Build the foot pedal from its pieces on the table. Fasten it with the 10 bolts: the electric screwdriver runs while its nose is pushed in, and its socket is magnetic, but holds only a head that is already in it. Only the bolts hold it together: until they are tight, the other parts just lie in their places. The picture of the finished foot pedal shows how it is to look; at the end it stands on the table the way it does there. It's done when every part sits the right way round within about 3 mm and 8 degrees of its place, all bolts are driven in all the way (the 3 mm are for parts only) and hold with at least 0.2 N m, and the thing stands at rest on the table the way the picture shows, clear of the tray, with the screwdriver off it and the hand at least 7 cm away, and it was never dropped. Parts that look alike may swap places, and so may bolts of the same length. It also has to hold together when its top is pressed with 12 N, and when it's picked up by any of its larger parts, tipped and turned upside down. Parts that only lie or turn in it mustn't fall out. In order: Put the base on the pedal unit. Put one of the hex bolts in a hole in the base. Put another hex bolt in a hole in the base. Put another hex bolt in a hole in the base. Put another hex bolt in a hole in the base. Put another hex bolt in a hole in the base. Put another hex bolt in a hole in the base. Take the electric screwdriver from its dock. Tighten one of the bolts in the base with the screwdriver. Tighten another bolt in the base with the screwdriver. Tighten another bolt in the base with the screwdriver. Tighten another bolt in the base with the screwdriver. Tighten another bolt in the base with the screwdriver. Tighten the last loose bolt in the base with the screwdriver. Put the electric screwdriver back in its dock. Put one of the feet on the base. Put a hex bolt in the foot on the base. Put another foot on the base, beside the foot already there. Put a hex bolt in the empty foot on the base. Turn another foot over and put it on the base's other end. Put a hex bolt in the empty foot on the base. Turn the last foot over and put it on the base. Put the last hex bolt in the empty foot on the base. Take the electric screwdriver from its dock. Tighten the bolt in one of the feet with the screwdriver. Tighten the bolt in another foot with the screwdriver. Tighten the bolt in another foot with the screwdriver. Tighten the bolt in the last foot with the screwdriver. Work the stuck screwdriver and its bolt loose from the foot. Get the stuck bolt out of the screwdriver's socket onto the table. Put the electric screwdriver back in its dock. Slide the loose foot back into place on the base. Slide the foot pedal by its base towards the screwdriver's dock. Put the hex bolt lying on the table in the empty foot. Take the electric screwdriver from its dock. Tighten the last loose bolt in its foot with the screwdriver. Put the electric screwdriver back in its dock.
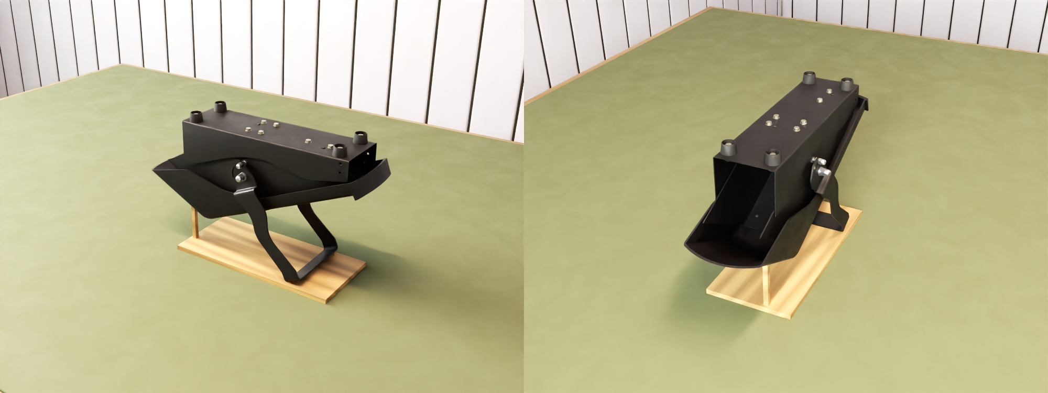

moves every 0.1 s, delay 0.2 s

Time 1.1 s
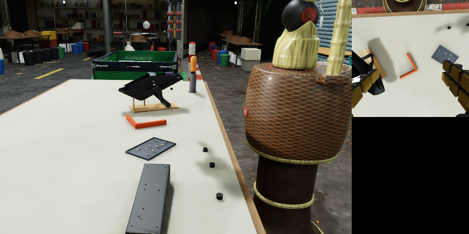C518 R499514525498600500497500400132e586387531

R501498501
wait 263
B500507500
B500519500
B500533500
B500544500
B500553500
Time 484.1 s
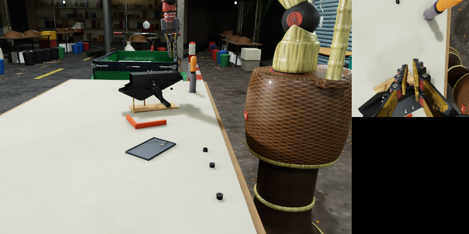C518 R495541641510599494599490492011e559416583

B500448499
B500455499
B500463500
B500472500
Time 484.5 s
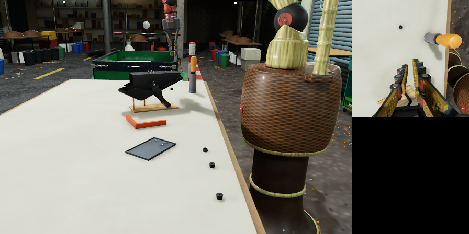C518 R496541665510599494599490492011e560416606

B500482500
hold
hold
hold
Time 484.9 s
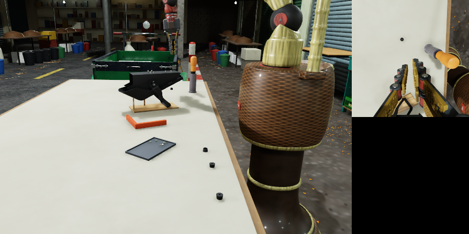C518 R496541677510599494599490492011e561416618

hold
hold
hold
hold
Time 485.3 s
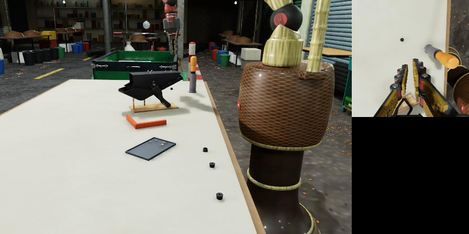C518 R496540676510599494599490492011e561416619

hold
hold
hold
hold
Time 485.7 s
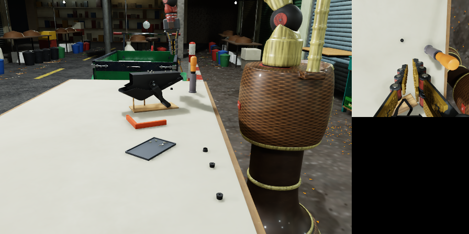C518 R496541677510599494599490492011e561416619

hold
R501497499
R501492499500501500500
R502487499500503500500
R503483499500509501500
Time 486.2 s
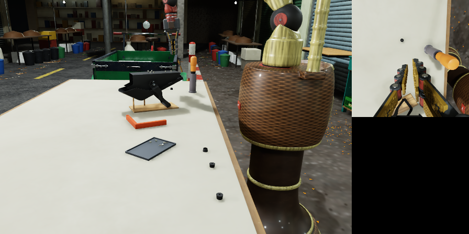C518 R496540677510599494599490492011e561416619

R505483498500516501540
R508485498501525501540
R510490498501533500540
R512494498501539500540
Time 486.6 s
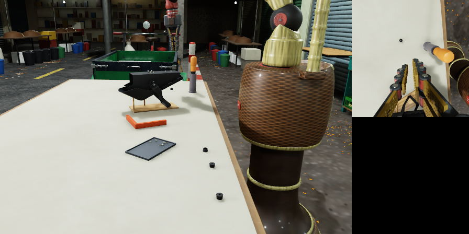C518 R497535677508599493597491476011e563414618

R513495498501541501540
R514495499501541501540
R515496499501541501534
R514496499501542500500
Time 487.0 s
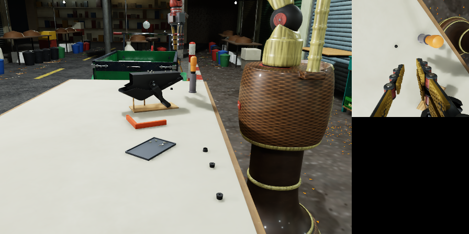C518 R503533677502600492571493430032e567411616

R515497499501542500500
R516497500502541499500
R517498499502541499500
R517498499501542499500
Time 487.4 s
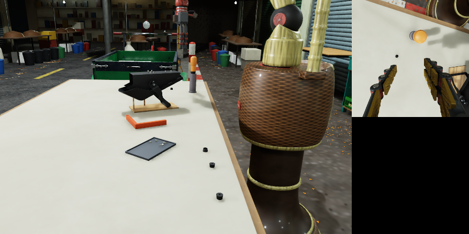C518 R509532678498600494521494402061e572408615

R518499499501542499500
R518498500501541499500
R517498499501541499500
R517498499501541499500
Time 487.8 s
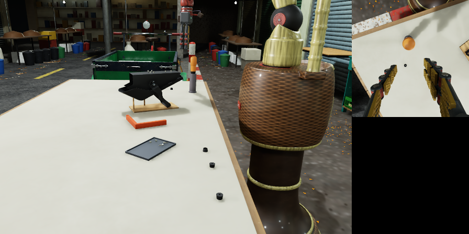C518 R517532678496600498465497407062e576405613

R518500499501540499500
R517501499501536499500
R515502498500530499500
R510504498500521499500
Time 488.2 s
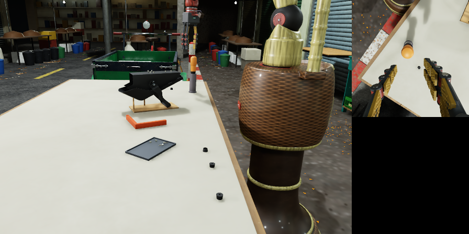C518 R524532677497600501420498440062e580403611

R506504498500512499500
R503502498500505499500
hold
R501498499
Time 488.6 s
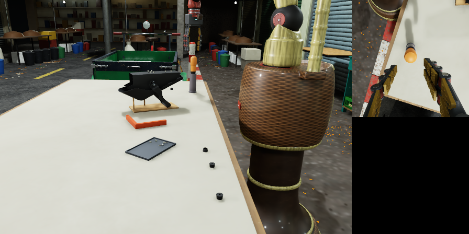C518 R528535676499600502407499463062e581403611

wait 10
R501499498
R502504494
R504509490
R505511489
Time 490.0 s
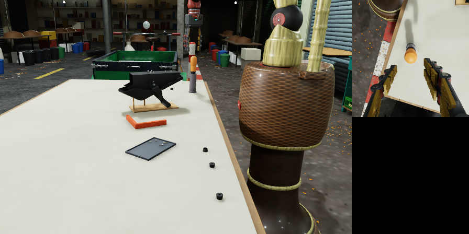C518 R528535676499600502407500463062e581403611

R504509492500500501488
R503512495
R502516498500500500500
R501524499
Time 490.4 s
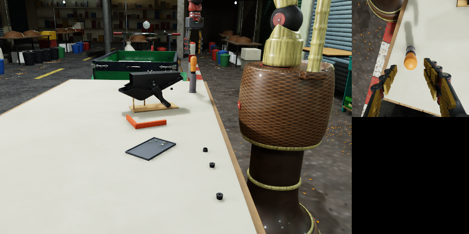C518 R529539672499600502407499463062e581403611

R500529500
R500529499
R501522500
R501511499
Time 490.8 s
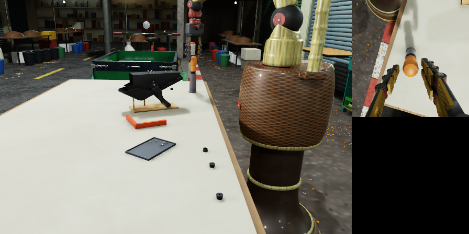C518 R529548672499600501407500463049e578407614

R502503499
hold
R501498499500500500470
hold
